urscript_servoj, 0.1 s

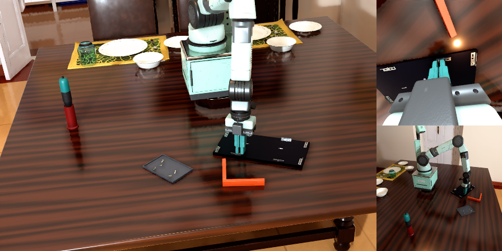R joints -12 57 -10 107 27 15 9, 459 -3 26, 4 -3 -100, -48 -87 0, 6. Camera 1885 -324 947, -87 9 -49, 14 99 -6
servoj([-0.2169, 0.9977, -0.1822, 1.8755, 0.4787, 0.2669, 0.1628])
rq_move(238)

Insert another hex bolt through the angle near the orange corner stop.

servoj([-0.2164, 1.0037, -0.1813, 1.8698, 0.4793, 0.2663, 0.1631])
rq_move(255)
